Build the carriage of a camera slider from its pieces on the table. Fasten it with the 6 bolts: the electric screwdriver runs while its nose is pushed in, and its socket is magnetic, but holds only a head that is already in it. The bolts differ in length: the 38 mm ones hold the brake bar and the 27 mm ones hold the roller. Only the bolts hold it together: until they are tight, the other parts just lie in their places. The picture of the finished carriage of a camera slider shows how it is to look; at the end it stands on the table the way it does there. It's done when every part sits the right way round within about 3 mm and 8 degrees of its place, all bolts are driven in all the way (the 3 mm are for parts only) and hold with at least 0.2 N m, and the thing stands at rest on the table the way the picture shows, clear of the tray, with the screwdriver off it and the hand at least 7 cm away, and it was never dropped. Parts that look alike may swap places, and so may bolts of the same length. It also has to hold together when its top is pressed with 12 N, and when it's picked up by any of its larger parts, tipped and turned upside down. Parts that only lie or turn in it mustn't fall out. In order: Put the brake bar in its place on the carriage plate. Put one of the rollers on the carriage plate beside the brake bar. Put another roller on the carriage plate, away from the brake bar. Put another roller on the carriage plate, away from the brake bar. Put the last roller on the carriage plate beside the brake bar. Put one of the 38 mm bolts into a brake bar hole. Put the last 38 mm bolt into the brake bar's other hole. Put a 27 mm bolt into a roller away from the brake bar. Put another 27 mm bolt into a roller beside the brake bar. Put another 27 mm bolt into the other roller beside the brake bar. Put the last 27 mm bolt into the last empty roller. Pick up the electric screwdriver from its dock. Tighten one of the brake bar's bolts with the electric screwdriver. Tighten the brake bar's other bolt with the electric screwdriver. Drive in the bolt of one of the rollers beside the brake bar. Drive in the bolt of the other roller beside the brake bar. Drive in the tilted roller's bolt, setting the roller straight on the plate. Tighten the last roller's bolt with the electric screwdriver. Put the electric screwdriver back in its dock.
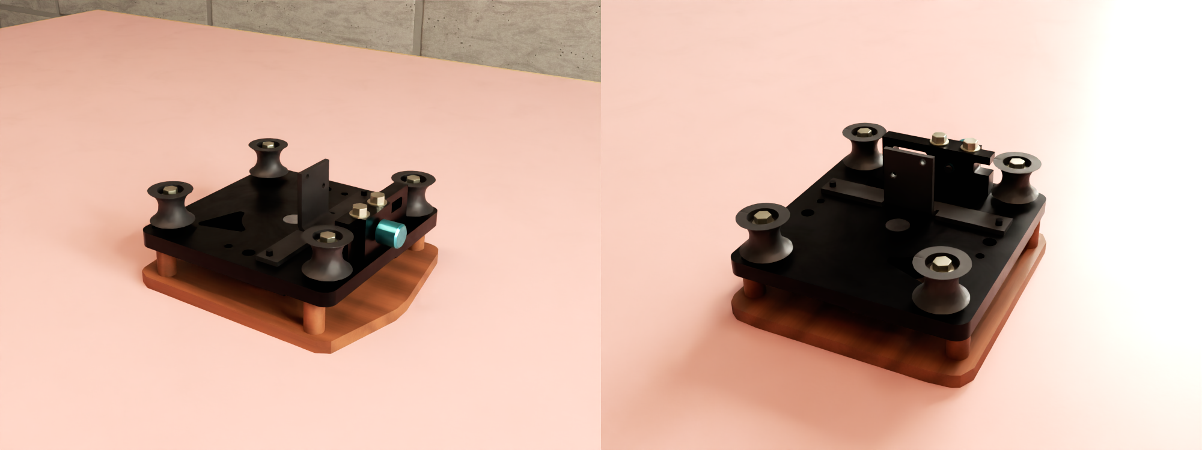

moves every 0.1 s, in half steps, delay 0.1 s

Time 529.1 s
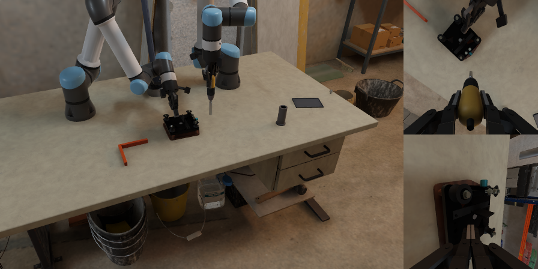C536 R475724599524569432524428435000 L512676585501600501543499590034

L406502478
L413500478
L432500482
L455500488
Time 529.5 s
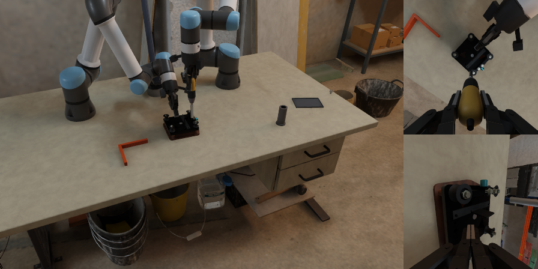C536 R475724599524569432524428435000 L490677580501600501543499590034

L479500492
hold
L501498498
L500498500
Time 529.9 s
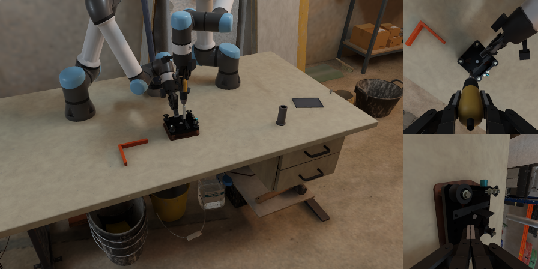C536 R475724599524569432524428435000 L485677579500600501543499590034

L500498500
hold
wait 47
R500502500
R502508501
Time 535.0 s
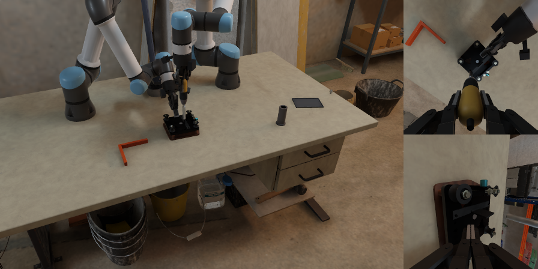C536 R475724599524569432524428435000 L485677579500600501543499590034

R502514501
R503516499
R503514499
R502510501
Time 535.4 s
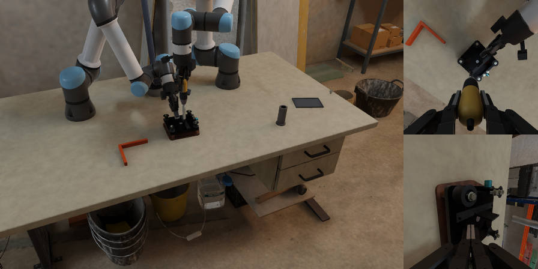C536 R476727599524569432524428435000 L485677579500600501543499590034

R502510501
hold
R502508501
hold
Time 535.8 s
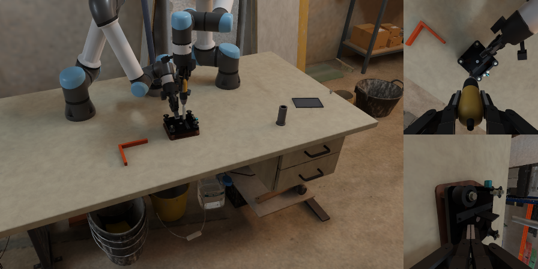C536 R476727599524569431524427435000 L485677579500600501543499590034

hold
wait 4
L504498505
L514500519
L526502533
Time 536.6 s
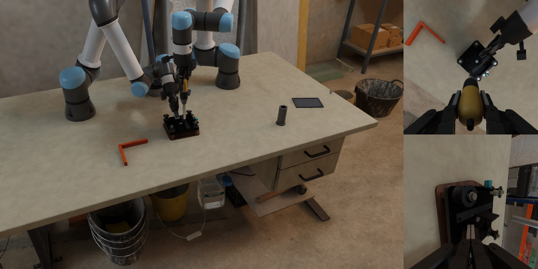C536 R476727599524569431524428435000 L486677580500600501543499590034

L534504543
L532504544
L527502535
L518500523
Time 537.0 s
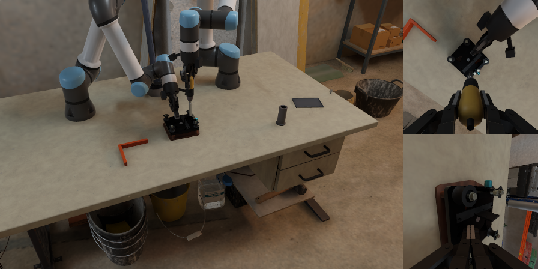C536 R476727599524569431524428435000 L493678589500600500543500590034

L508500510
hold
hold
hold
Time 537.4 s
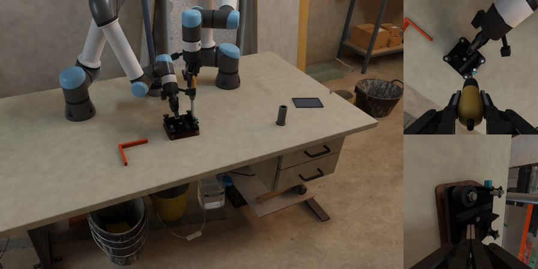C536 R476727599524569431524428435000 L494679591500600501543499590034

L500498500
hold
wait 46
L503498499
L506502499
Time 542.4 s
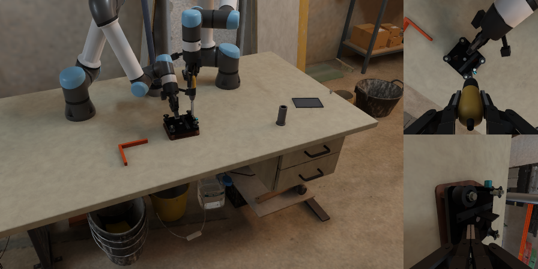C536 R476727599524569431524428435000 L494679591500600501543499590034

L507504497
L507506497
L506506499
L504506498
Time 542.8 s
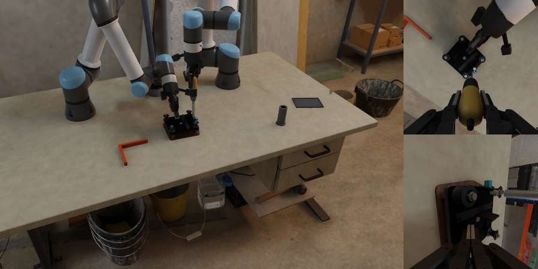C536 R476727599524569431524428435000 L496680590500600501543499590034

L501506498
L501506498
L500504500
L500504500
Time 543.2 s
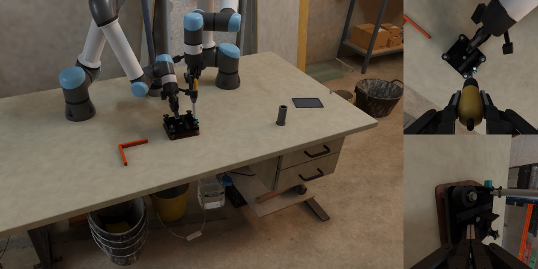C536 R476727599524569431524428435000 L496681590500600501543499590034

L502506501
L502506501
L501506503
L499508502
